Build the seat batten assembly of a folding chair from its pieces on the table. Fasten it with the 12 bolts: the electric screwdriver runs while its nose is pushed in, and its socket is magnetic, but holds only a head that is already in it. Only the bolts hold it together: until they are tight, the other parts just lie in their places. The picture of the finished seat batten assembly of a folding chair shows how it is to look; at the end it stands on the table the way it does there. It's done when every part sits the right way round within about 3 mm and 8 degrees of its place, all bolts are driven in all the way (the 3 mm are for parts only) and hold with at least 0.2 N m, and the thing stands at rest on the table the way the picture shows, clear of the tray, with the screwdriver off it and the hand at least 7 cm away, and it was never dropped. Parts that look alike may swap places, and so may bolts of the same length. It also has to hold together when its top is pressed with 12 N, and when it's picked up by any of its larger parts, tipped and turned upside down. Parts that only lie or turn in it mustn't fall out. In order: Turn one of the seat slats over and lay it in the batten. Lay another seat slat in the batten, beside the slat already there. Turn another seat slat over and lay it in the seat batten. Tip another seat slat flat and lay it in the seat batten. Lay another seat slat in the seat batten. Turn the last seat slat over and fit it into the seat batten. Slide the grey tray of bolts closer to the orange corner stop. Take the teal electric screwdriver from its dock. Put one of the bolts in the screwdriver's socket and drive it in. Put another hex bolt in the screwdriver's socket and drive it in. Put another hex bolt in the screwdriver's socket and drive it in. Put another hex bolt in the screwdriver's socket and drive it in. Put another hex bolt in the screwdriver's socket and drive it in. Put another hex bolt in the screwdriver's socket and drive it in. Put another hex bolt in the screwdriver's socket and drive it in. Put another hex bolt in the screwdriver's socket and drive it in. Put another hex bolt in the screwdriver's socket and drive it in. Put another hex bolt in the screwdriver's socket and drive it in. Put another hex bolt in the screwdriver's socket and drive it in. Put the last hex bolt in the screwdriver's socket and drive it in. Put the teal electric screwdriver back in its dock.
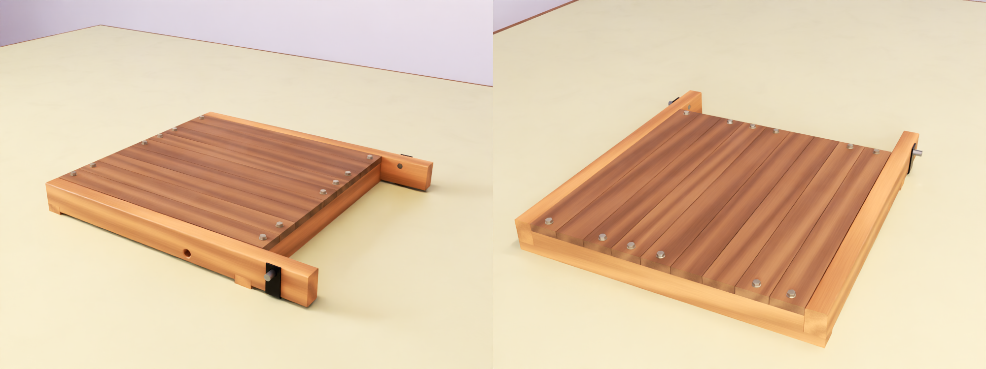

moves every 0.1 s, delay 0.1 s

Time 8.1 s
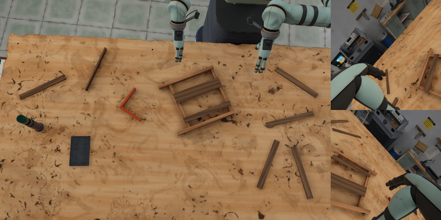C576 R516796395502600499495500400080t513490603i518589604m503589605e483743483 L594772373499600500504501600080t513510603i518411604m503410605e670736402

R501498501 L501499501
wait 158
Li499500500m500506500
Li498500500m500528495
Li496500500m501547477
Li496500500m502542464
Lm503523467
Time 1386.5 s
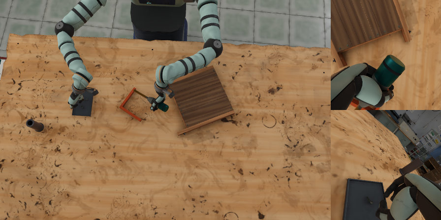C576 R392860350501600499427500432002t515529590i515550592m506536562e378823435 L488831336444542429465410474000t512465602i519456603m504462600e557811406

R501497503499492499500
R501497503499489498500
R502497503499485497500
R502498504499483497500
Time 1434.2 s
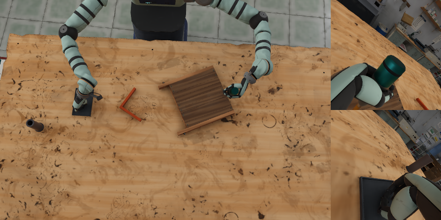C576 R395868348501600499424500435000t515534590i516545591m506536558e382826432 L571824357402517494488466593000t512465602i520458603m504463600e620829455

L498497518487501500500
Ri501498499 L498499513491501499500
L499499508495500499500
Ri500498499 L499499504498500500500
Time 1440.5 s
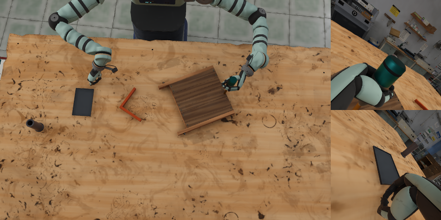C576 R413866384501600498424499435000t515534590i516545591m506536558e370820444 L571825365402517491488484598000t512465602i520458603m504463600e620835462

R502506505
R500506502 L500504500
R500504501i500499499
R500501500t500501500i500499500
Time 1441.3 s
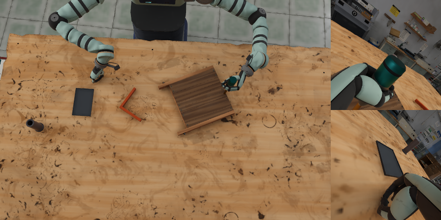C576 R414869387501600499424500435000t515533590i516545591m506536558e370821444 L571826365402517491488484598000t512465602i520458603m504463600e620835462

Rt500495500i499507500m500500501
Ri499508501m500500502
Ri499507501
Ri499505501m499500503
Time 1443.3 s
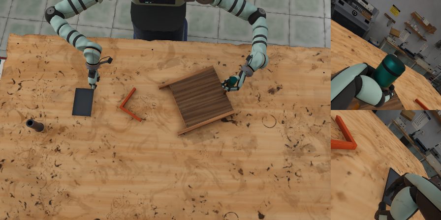C576 R413859376502600500479500402007t515525591i515554592m505536562e366820452 L571827365402517491488484598000t512464602i520458604m504463600e620836462

R500494491499482500500 L500501500
R500494491500482500500 Lt496482491m499508495
R500494491500482500500 Lt497481491i499510495m500508494
R500495491500482499500 L500502502
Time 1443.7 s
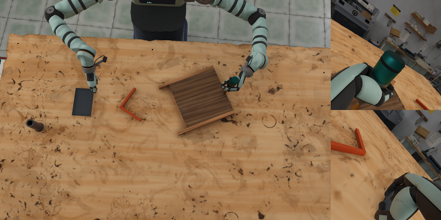C576 R413856371502600500507500400007t515525591i515554592m505536562e366820452 L571827364402517491488484598000t512464602i518458603m504463601e620836462

R500496491500482499500 Li498508497m499509494
R500497494500481500500 Li497504499m499510493
R500498497501481499500
R500500502502482498500 Li497507497
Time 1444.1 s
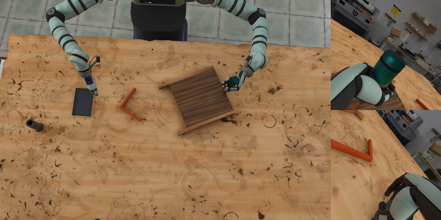C576 R413855367503600501535500406007t515525591i515554592m505536562e367822450 L571827365402517490487484598000t512464602i520458604m505463601e620836462

R500500506502483498500 Li497508496
R500501508502482498500
R501502509502482498500
R501502509503482498500 Lm499511492
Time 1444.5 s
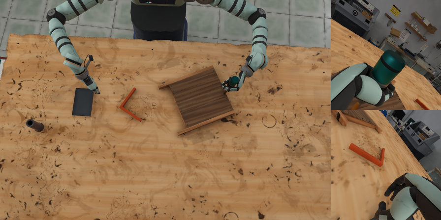C576 R413856370505600505559501419007t515525591i515554592m505536562e367824451 L571827365402517491488484598000t512464602i520459603m505463601e620836462

R500502509503482498500 Li498507497
R500501509503482498500
R500501509503482498500
R500502509503482498500 Li497507498
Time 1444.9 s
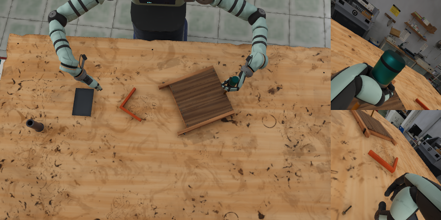C576 R413857374506599511581502442007t515525591i515554592m505536562e368826449 L571827365402517491488484598000t512464602i520459603m504464601e620836462

R500502510503483499500 Li497506498
R501501510503483499500 Lt497481491i497508497m499511491
R501501510503482498500 Li498510496
R501501509503482498500
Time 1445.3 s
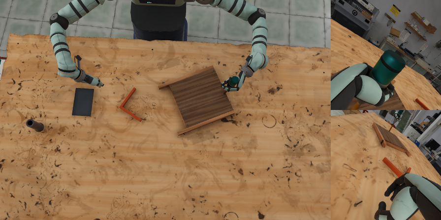C576 R414859377505599516593501463007t515525591i515554592m505536562e370827446 L571827365402517491488484598000t512464602i519457604m504464600e620836462

R501501508503483498500 Li498509496
R501501507502485498500 Li497508497m499512491
R501501507502488499500 Li497507497
R501500505502492500500
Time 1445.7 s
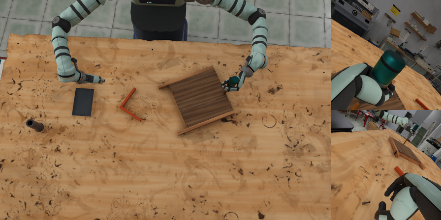C576 R414860381504598521599499487007t515525591i515554592m505536562e373828442 L571827365402517491488484598000t512464602i520458604m504464600e620836462

R500499503501495500500 Li497508496
R500499502 Lm499512490
hold
hold
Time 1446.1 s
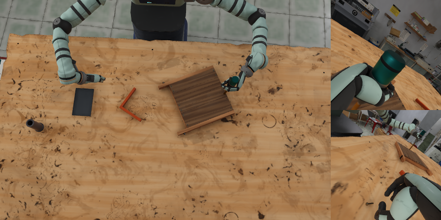C576 R414860382502597522600499493007t515525591i515554592m505536562e373827442 L571827365402517491488484598000t512464602i519458604m504464600e620836462

hold
Lt498481491
hold
Lm499513489
hold
hold
hold
Li498507497
hold
hold
hold
Lm498513488
hold
Lm498514488
hold
hold
hold
hold
Lm498514488
hold
hold
Lm498514487
hold
hold
hold
Li499507498
Lt497482492
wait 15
R500500502 L500500500
R500505505 L499499498502500499500
R499510508 L497498496505500498500
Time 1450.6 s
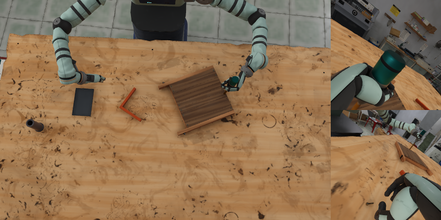C576 R414861382502598522600499493007t515525591i515554592m505536562e373828442 L571827364402517491488483598000t513464602i519457605m504465600e620836461

R499513510 L494499491510500495500
R499514509 L491501486514500493500
R499512505 L491503484516499492500
R500508503 L491504484516499490500
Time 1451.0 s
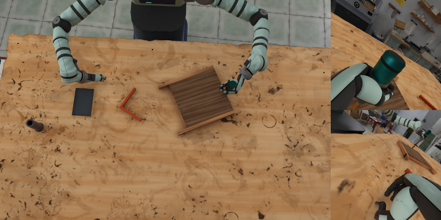C576 R414867385502598522600499493007t515525591i515554592m505536562e371831446 L567828359404526495487469594000t513464602i519457605m504465600e619826453

R500505502 L491506484516499490500
R500502501t500503500i500496500 L490508485516499490500
Rt500504500i501495500 L490508485516499490500
Ri501495500 L492507487514499491500
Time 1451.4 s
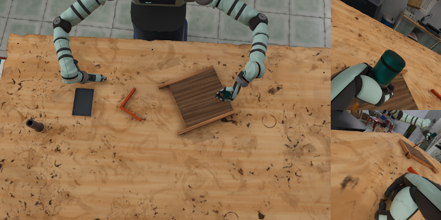C576 R414869386502598522600499493005t515527590i515552592m505536562e371832446 L563832352409541503480449584000t513464602i519457605m504465599e613819440

Ri501495500 L494502491510500494500
Rt500502500i501495500 L495496495506500496500
Ri500495500 L495490499503498498500
Rt500503500i500496499 L494488502502496500500
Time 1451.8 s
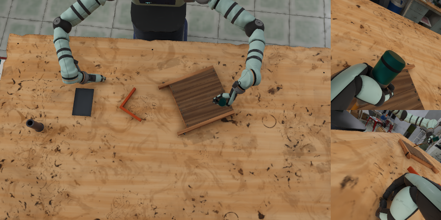C576 R414869385502597522600499493000t515530590i516546592m505536562e371832446 L561833348412546509476440576000t513464602i519457605m504465599e609815434

Rt500503500 L488488504503492502500
R499498501t500504500i500498500 L482489505505487504500
Rt500500499 L479490507507485505500
R500498501i500498499m500501499 L478491508508485505500
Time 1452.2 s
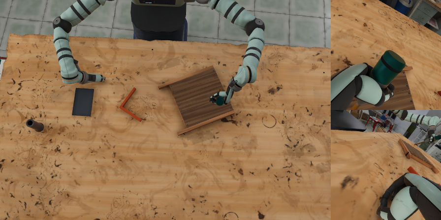C576 R413869385502597522600499493000t515532590i516544592m505536562e371832446 L555829349409542498468434568000t513464602i519457605m504465599e610814435

R500497501t500501499i501497498m500500498 L477492508507485505500
R500496501m500500498 L477492509507484505500
R500495502m500500498 L477491509508484505500
R500495502 L477491508508485505500
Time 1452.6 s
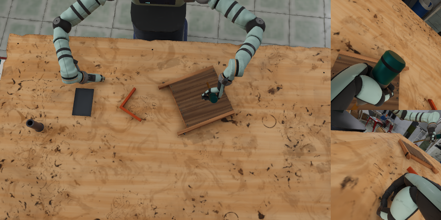C576 R414868385502597522600499493000t515532590i516543591m505536560e371831446 L545826351409536480459424550000t513464602i519457605m504465599e609813435

L477491508508485505500
Rm500500499 L477491508508484505500t498482492
L476491508508484505500
L475491508508484505500
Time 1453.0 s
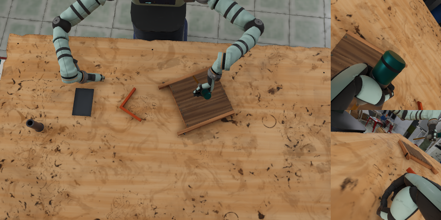C576 R414867385502597522600499493000t515532590i517543591m505536558e371831446 L534822354413532463456415530000t513464602i519457605m504465599e606812431

L476491508508484505500
L476491508508485505500
L476490508508485504500
L477490508508484504500
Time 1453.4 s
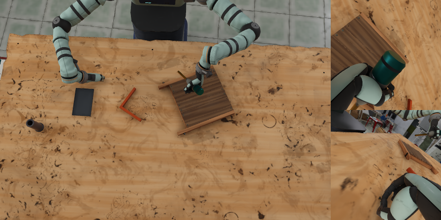C576 R414867385502597522600499493000t515532590i517543591m505536558e371831446 L524819356422531446458410509000t513464602i519457605m504465599e599810424

L477490508507484505500
L476490508508484505500
Ri500498499 L476490508508484505500
L477491508508485505500
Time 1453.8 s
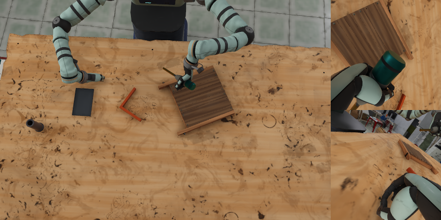C576 R413867385502597522600499493000t515532590i517543591m505536558e371831446 L513815359435533432466407488000t513464602i519457605m504465599e590806417

L477491507508485505500
L477491506507485505500
Rt501502500 L481492506506488504500
L487494505504492502500
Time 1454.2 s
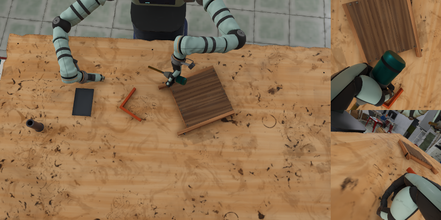C576 R413868385502597522600499493000t515532590i516543592m505536558e371831446 L503813361449536422478407472000t513464602i519457605m504465599e579803412

L495496503502496501500
L500497502
Rt500502499
hold
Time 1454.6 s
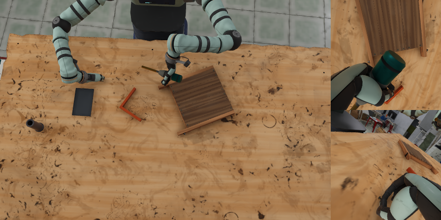C576 R413868385502597522600499493000t515532591i516543592m505536558e371831446 L501812362453538420481407468000t513464602i519457605m504465599e577802411

hold
hold
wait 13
R501497501 L499501498
R501494501 L496505493i498508496
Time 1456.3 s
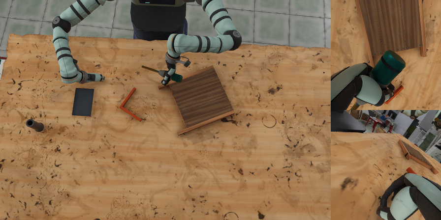C576 R413867385502597522600499493000t515532591i516543592m505536558e371831446 L501812361452537420481407468000t513464602i519457605m504465599e577802411

R501489501 L491511485
R501484501 L487516477
R501480500501502499500 L484521471
R502478499501505499500 L482525468e472521491
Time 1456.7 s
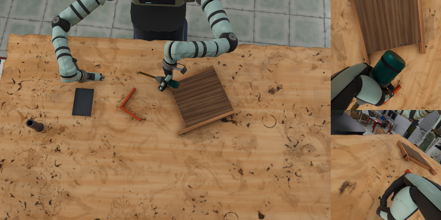C576 R414863385503597522600499493000t515532591i516543592m505536558e371828445 L496818353452538421480407468000t513464602i519458604m504465599e569806408

R504481498502509498500 L483524470
R505485496503512497500 L486519475500499501500
R507489495503515496500 L490512482
R508493495503517496500 L494506489
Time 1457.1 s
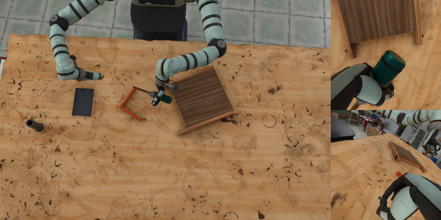C576 R415856383510596525597496478000t515532591i516543592m505536558e370826446 L488829339453538421481408467000t513464602i519458604m504465599e559812406

R509494495504517496500 L498502496
R509494495504517496500 L500499500
R509495495504518496500
R509495494503518496500
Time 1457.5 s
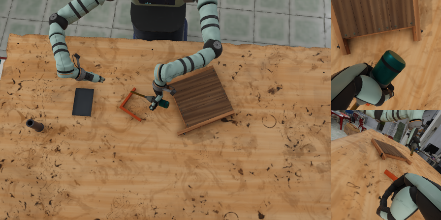C576 R419854381523594527588493452000t515532591i516543592m505536558e368826448 L487831337453538420481407467000t513464602i519458604m504465599e557813405

R509494494503517495500
R509494495504517495500
R509494496504517496500
R509494496503518496500
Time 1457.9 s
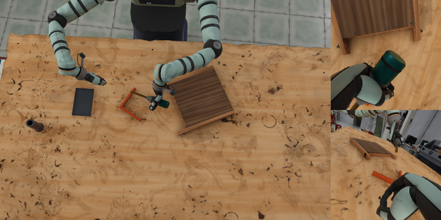C576 R423852378536590525571491430000t515532591i516543592m505536558e367825451 L487831337453538420481407467000t513464602i519458604m504465599e557813405

R509494495503518496500
R508494495504517496500
R508494496504517496500
R509495496503518496500i500499500
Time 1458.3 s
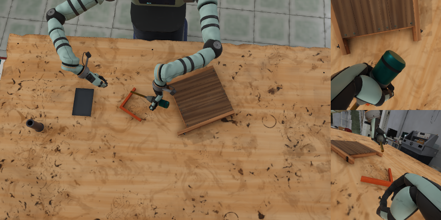C576 R427850375547586519549493413000t515532591i516542591m505536558e365823453 L487831337453538420481407467000t513464602i519458604m504465599e557813405

R509495495503518496500
R509495495504517495500
R509494495504517495500t500502499i500498499
R509494495503518496500
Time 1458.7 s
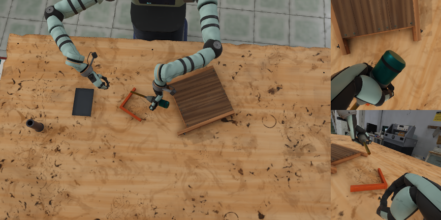C576 R431849372557582510524496403000t515532590i516543592m505536558e364820454 L487831337453538420481407467000t513464602i519458604m504465599e557813405

R509494496503518497500
R509494496504518496500 Lt497482491
R509494495504518496500
R510495495504517496500
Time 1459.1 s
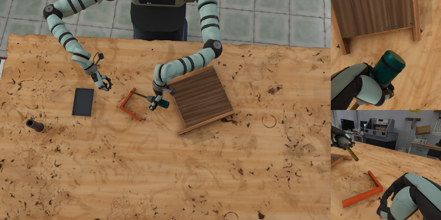C576 R435847369563578498496501400000t515532590i516542592m505536558e365817452 L487831337453538420481407467000t513464602i519458604m504465599e557813405

R510495496504517496500 Lt497482492
R509495496503517496500
R508494496503516496500
R507495498503513497500
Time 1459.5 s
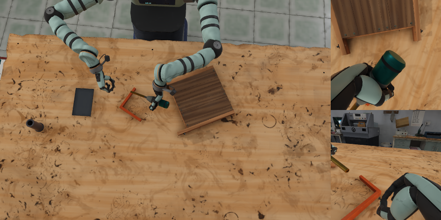C576 R439845366566574486471508405000t515532590i516542592m505536558e367817449 L487831337453538420481407467000t513464602i519458604m504465599e557813405

R506495499502509498500
R504496500501506499500
hold
R501498501500501500500
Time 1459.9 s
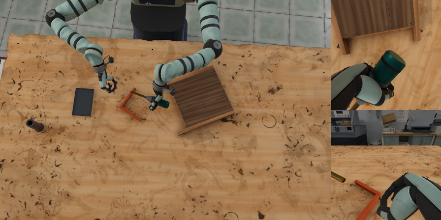C576 R441844365566573480460512409000t515532590i516542592m505536558e368817446 L487831337453538420481407467000t513464602i519458604m504465599e557813405

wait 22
Lt496482491
hold
hold
hold
hold
hold
hold
hold
hold
hold
hold
hold
hold
hold
hold
hold
hold
hold
hold
hold
R502498501501500500500
R505497500504499499500
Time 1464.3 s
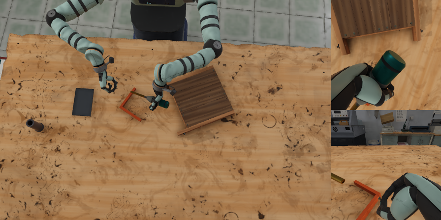C576 R441844365566573481459513410000t515532590i516542592m505536558e369817446 L487831337453538420481407467000t513464602i519458604m504465599e557813405

R509495498508498497500
R514493496512497496500
R517492496515497495500
R517492496516497495500
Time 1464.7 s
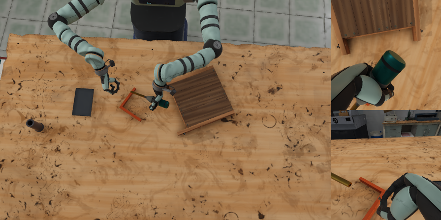C576 R447842364571571496464531412000t515532590i516542592m505536558e373816439 L487831337453538420481407467000t513464602i519458604m504465599e557813405

R517492495516496495500
R517493495516496495500
R515494497514497495500
R510495498509498497500
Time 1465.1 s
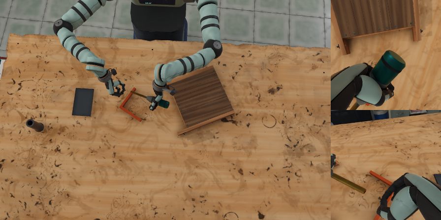C576 R454840362576563516472554420000t515532590i516542592m505536558e381815431 L487831337453538420481407467000t513464602i519458604m504465599e557813405

R506496499505499498500
hold
hold
hold
hold
